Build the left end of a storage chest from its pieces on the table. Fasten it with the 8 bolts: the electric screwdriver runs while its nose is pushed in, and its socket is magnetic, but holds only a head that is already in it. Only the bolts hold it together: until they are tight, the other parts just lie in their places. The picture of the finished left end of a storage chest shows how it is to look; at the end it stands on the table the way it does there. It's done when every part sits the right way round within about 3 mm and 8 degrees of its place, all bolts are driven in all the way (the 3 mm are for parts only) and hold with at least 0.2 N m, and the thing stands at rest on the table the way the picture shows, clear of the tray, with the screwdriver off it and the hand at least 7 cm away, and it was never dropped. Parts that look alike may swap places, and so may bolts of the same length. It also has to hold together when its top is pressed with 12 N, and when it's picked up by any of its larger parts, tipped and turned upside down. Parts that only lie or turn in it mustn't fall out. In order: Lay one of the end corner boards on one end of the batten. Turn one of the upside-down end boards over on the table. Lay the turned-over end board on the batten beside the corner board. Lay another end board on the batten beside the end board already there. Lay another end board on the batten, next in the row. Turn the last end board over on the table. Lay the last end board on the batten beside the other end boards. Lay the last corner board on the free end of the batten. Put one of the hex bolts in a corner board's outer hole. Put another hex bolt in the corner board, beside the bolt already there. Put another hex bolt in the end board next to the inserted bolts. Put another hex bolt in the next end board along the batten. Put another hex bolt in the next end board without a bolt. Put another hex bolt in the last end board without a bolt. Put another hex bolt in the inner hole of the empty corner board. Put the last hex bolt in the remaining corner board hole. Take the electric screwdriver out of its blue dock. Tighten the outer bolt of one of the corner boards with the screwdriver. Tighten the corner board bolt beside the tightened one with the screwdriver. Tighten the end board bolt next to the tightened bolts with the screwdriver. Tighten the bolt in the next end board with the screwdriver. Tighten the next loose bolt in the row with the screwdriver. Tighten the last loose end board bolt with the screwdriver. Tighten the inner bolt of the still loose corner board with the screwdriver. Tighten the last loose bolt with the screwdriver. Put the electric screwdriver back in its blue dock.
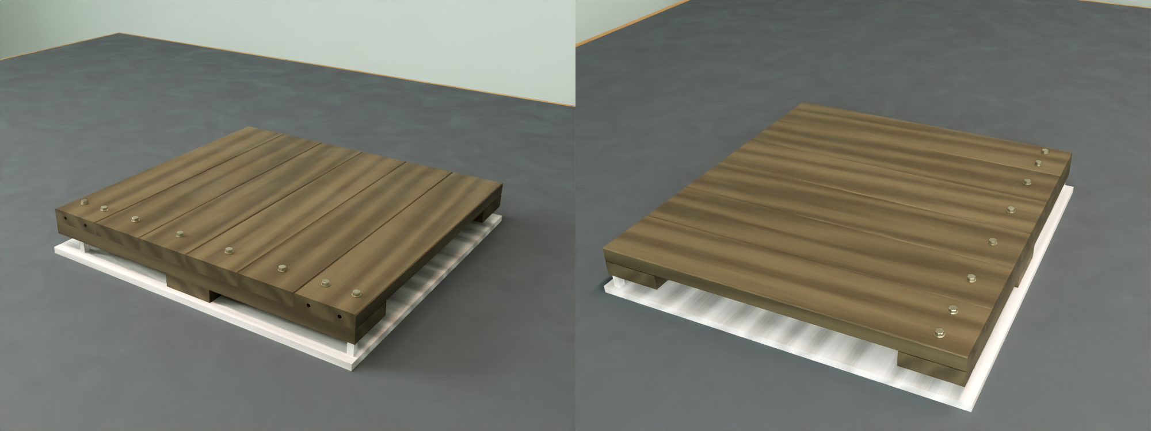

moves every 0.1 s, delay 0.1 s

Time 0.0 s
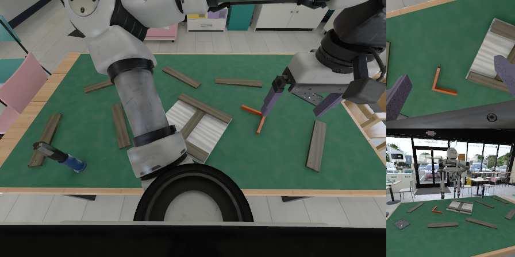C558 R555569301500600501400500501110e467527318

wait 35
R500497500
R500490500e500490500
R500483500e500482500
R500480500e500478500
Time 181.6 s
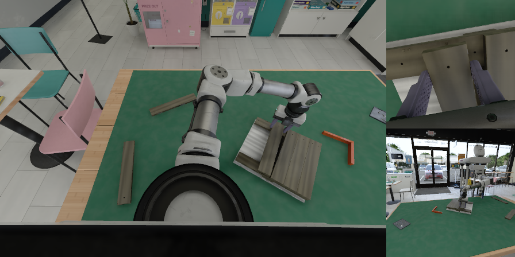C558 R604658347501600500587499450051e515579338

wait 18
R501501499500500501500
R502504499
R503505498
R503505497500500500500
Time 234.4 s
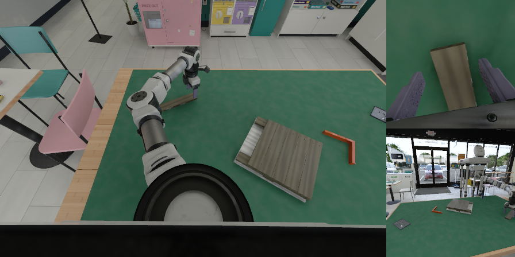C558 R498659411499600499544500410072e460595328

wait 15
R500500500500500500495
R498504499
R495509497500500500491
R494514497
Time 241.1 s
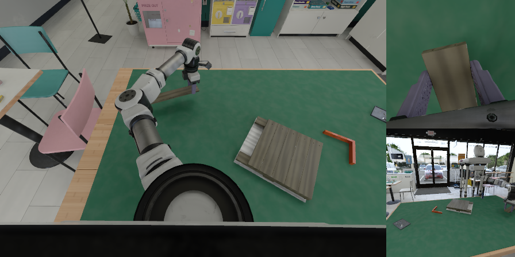C558 R499647404499600500530500405051e454591326

R525499459499534500500e485507488
R525500458499534500500
R525500458499534500500
R525501459499534500500
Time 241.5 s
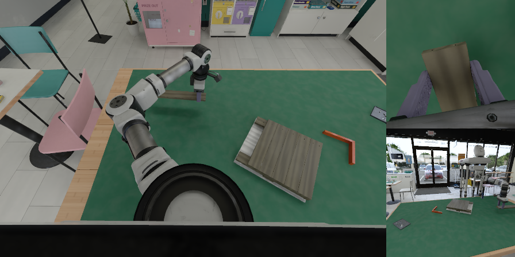C558 R509646387499600500483500401051e448592321

R526500460499534500500
R526500461499534500500
R526500460500533500500
R527501460500533500500
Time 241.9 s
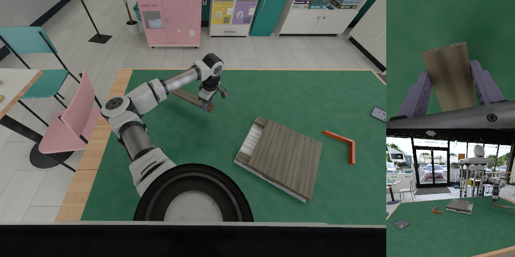C558 R519646371500600500439500421051e445592319

R526501459499534500500e503502502
R526500459499534500500
R526499459500533500500
R526499460500533500500
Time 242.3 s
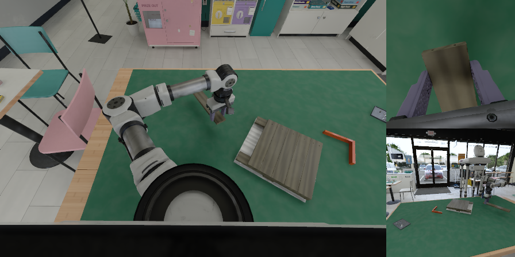C558 R530646354500600500409500458051e446592320

R525500460500534500500
R525500459500534500500e514500509
R525500459500533500500
R526500460500533500500
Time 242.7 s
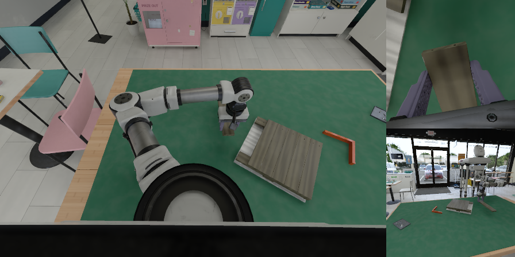C558 R540647337500600500400500505051e450592323

R525500461500533500500
R524501463500531500500e524500513
R520503468500526500500
R515509476500520500500
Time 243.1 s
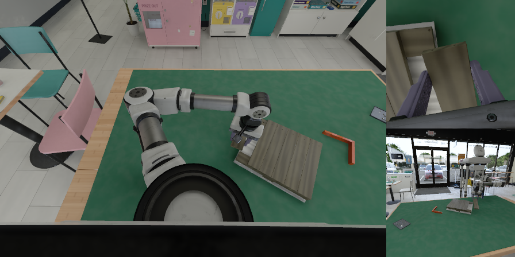C558 R550647322499600500412500548051e459591328

R508517487500511500500
R503522494500505500500
R501520498
R500514499
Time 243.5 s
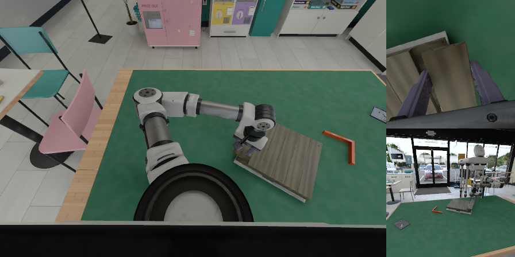C558 R553655317499600499421499561051e464594330

R500507500
hold
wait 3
R500500500501500499500
hold
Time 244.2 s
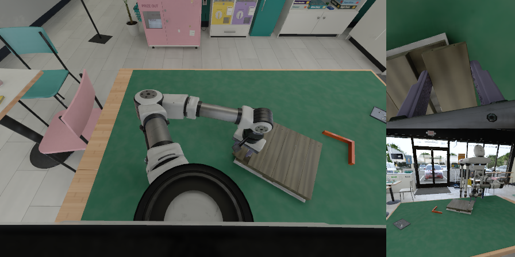C558 R553657317499600499420499561051e464595330

hold
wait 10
R501501499
R502503499
R503504498e504506501
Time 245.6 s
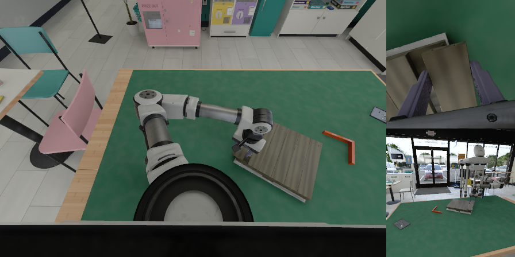C558 R553658316500600500420500561051e464595330

R504504498
R503503498500500500500
R502503500
R501504500
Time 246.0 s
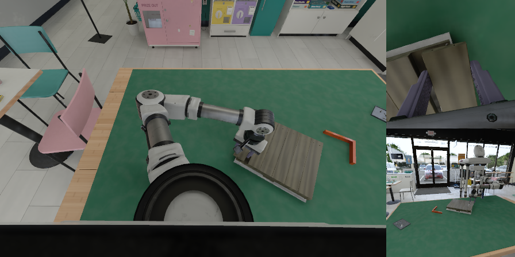C558 R554658316499600500420499560051e466596330

R500504500500500500500
R500503500
hold
hold
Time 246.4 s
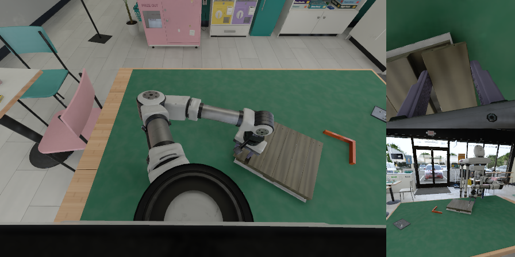C558 R554659316499600500420499560051e466597330

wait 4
R499500501
hold
hold
hold
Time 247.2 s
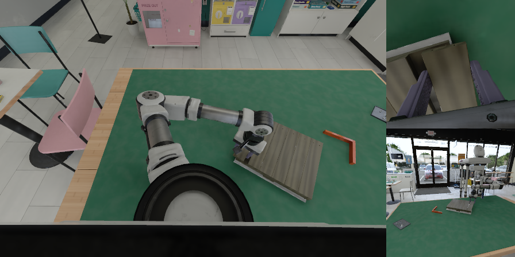C558 R554659316500600500420500561051e465597330

hold
hold
R500500500499499501514
R500500500499499501505
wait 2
R500500500500500500500
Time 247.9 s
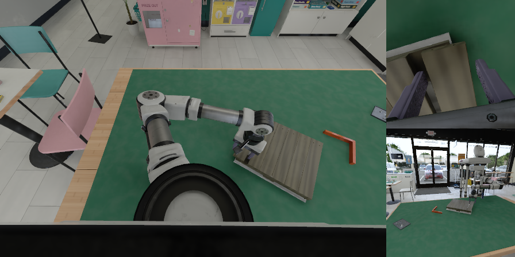C558 R554659316499600500420499560065e466596330

hold
hold
R500499499498500497500
R499497499496500494500
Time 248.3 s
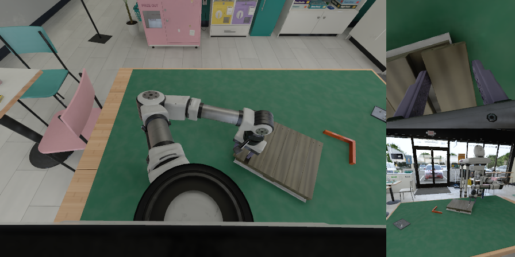C558 R554659316499600499420500560056e466597330

R499496498494499490500
R500495498493498489500
R502497497495498492500
R505499496498498497500
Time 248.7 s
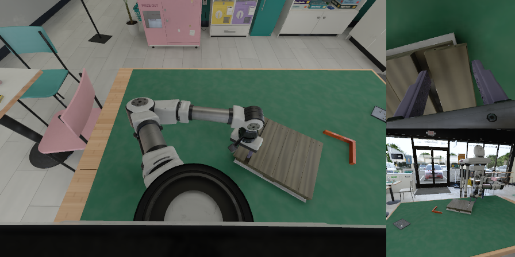C558 R554658315512599491420515558056e458599326

R507500495499498499500
R507500496500497500500
R505500497
R504500498500499500500
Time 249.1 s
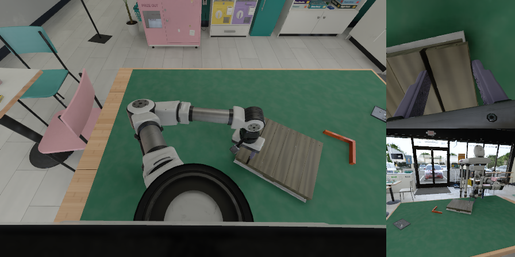C558 R556658314514599491418517555056e458601325

R504500498500499500500
hold
R502500499
hold
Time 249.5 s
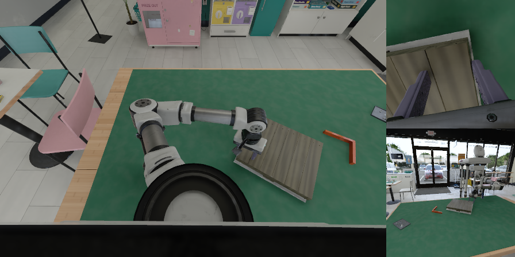C558 R558658313514599491418517554056e460601326

R499500501
R498500501
R498500501
hold
hold
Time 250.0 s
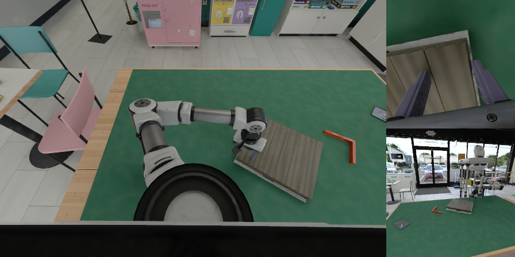C558 R557658313514599491418517554056e459601326

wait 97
R500499500
R500495500e499502498
R500489500
R500480500
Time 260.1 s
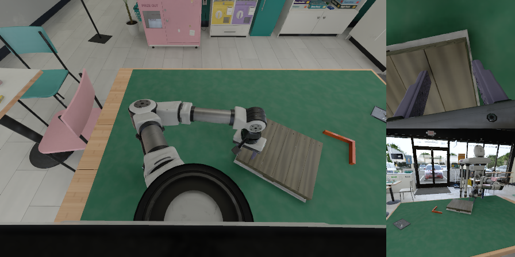C558 R557657313514599491418517554056e459602326

R500474500
R500475500
R500483500
R500491499
